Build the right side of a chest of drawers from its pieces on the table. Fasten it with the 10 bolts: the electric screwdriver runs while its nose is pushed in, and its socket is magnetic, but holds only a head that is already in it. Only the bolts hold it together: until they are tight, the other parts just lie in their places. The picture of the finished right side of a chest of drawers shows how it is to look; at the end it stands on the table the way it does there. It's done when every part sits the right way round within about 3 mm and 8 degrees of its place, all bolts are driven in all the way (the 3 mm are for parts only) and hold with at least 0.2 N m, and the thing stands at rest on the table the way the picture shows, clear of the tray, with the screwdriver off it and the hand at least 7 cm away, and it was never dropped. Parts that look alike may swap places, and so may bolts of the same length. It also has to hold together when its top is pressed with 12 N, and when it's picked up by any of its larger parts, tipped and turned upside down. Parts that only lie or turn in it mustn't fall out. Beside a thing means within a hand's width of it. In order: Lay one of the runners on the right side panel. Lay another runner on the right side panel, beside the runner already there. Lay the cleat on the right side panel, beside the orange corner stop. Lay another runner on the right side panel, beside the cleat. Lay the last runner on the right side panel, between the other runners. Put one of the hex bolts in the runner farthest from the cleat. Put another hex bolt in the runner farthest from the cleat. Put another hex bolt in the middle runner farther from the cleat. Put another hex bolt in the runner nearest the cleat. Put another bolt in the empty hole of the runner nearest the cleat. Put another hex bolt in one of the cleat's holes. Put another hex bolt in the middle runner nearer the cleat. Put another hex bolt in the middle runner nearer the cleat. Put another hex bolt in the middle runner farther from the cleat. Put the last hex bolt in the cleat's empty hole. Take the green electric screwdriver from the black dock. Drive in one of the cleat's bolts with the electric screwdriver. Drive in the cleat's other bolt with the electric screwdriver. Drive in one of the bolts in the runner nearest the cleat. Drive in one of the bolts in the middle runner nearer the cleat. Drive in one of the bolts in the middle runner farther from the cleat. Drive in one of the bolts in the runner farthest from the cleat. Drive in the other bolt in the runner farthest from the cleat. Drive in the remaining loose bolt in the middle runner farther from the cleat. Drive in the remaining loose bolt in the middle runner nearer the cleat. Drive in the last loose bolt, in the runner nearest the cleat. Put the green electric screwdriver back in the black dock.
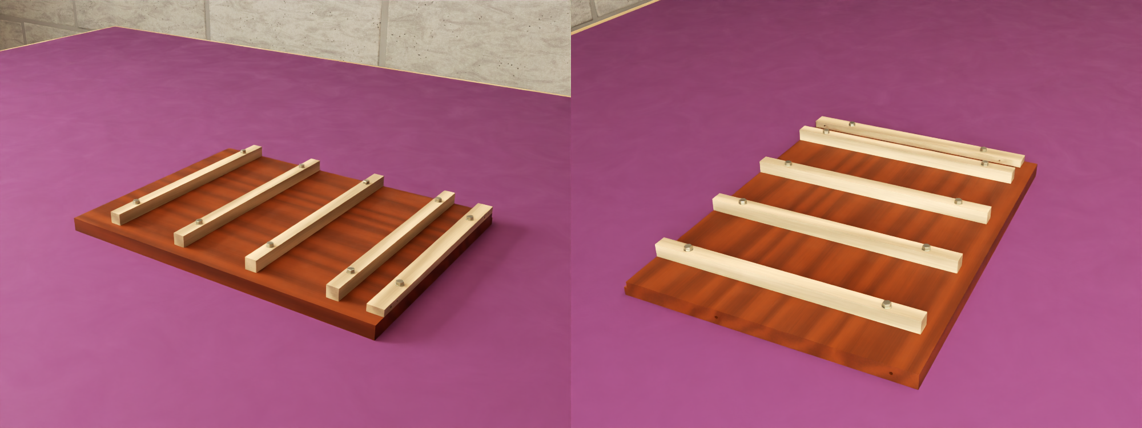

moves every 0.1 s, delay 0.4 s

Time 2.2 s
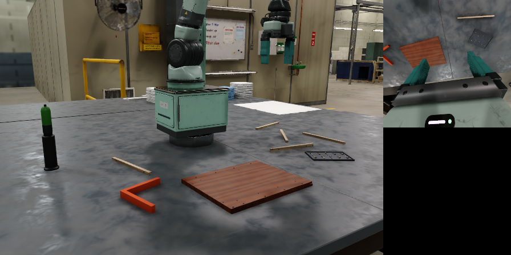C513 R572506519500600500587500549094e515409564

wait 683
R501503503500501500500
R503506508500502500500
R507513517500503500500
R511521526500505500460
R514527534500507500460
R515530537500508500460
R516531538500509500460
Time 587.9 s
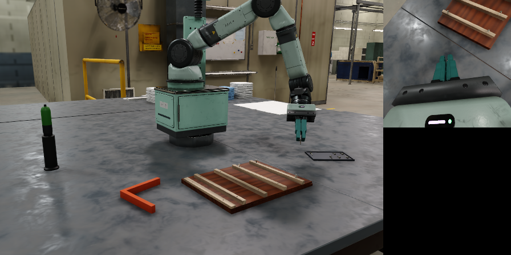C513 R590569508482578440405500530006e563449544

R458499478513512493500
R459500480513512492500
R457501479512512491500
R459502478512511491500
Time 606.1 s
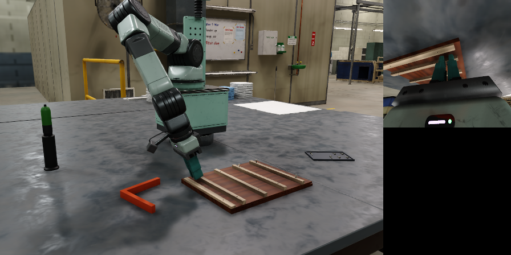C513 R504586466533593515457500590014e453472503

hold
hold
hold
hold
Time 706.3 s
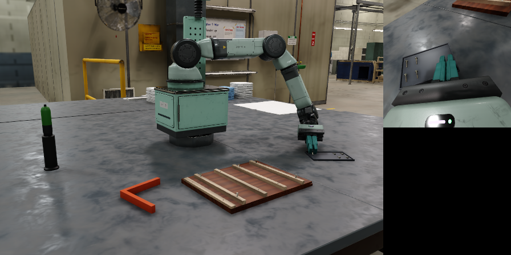C513 R616588536482547414402500521006e585491593

R484471480507505498500
R476473472510507497500
R470479467512508496500
R468483464513509495500
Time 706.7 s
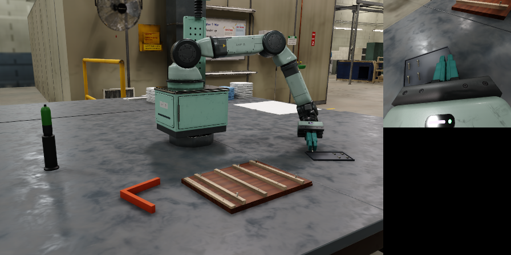C513 R614582534481549415403500522006e584483592

R468487464513509495500
R466489462513509495500
R466491462513509494500
R468493463513509493500
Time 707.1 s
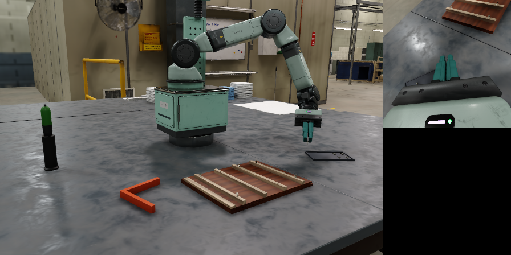C513 R603572520475564427406501533006e580464578

R469494464512509493500
R468495465512508493500
R467496465512508492500
R466497463511509491500
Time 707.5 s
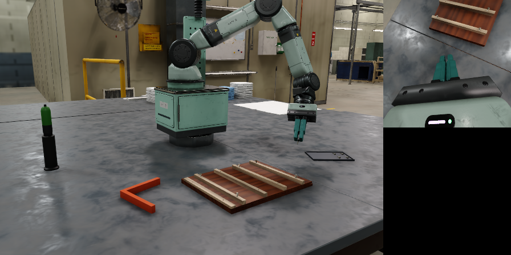C513 R588568504473579445411502546006e570451559

R466498464511509491500
R467499464511508491500
R468499464511508491500
R468500465510508490500
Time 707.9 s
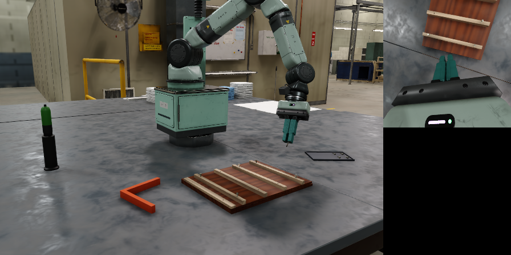C513 R574567489477590463418503558006e555444539

R468501467510508489500
R468503466510508489500
R467505464509509489500
R466506463509509489500
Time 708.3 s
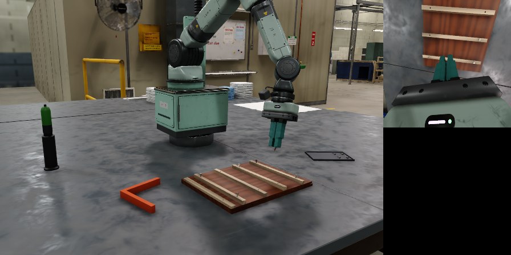C513 R559566473487597481427504568006e534443519

R467506464508508489500
R465507464508508489500
R465508465507508488500
R466510465506508488500
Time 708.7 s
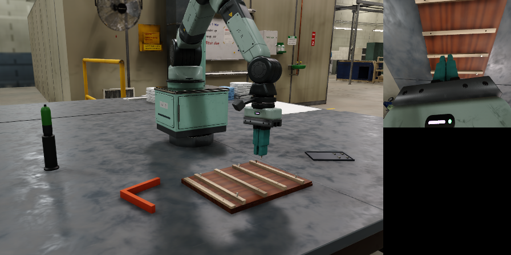C513 R545568458502600496437505577006e509450504

R467513466506508488500
R470516470506507489500
R473518474504506491500
R482517482503504494500
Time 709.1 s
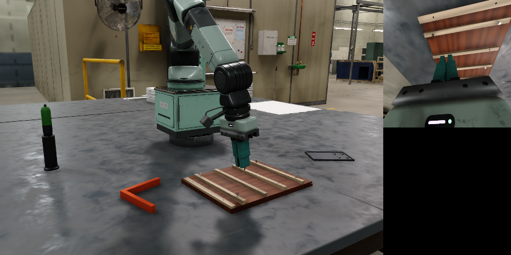C513 R530572442519598505447506585006e488464496

R489515489502503496500
R494514493
R498511497500500499500
hold
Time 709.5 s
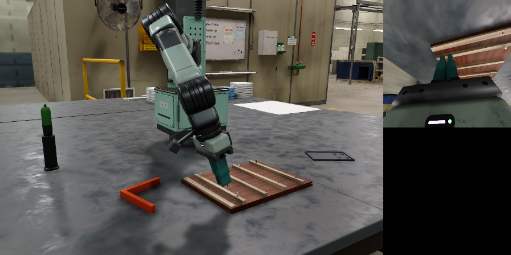C513 R519578432533594510456506589006e478481492

hold
hold
hold
hold
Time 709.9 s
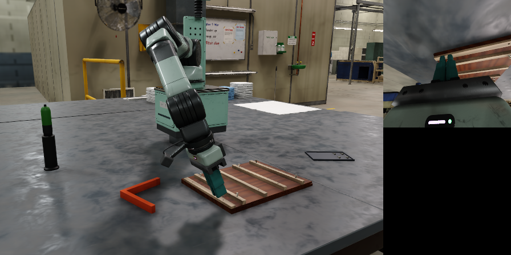C513 R518583430536593511457506590006e477487491

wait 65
R500501500
R500502500
R500503500
R500503499
hold
R500502500
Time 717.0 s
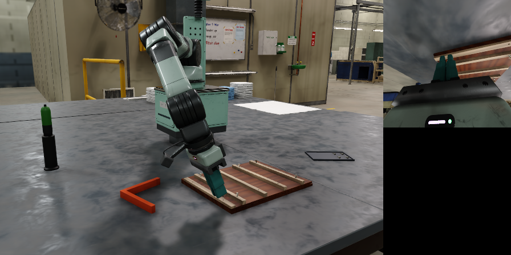C513 R518583430535593510457506590006e477488491

R500502501
R500502501
R500502500
R500502500
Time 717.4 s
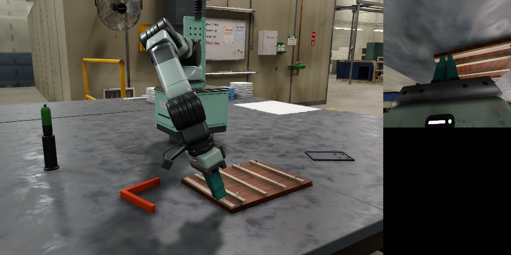C513 R518584429535593510457506590006e478488491

R500503500
R500503500
R500503500
R500503500
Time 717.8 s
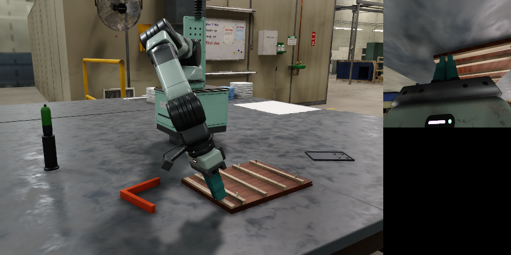C513 R518585430535593510457506590006e478489491

hold
hold
hold
hold
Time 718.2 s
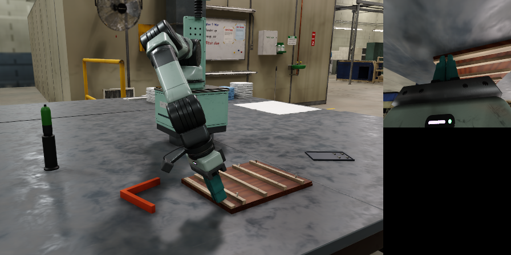C513 R518586430535593511457506590006e478490491

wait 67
R500500500500500500514
R500500500500500500508
hold
hold
hold
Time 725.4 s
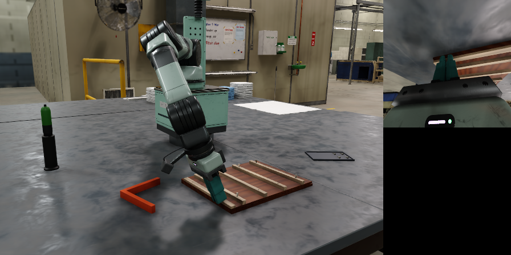C513 R518587430535593510457506590010e478490491

hold
R500500500500500500504
hold
hold
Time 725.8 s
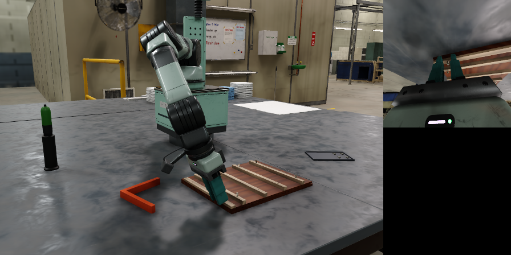C513 R518587430535593510457506590020e478490491

hold
hold
hold
hold
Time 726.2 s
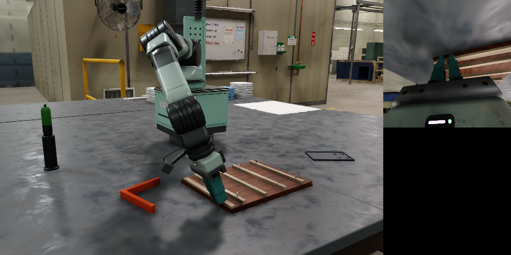C513 R518587430535593510457506590014e478490491

hold
hold
hold
hold
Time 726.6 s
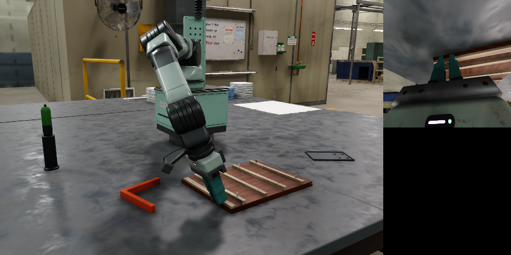C513 R518587430535593510457506590014e478490491

hold
hold
hold
hold
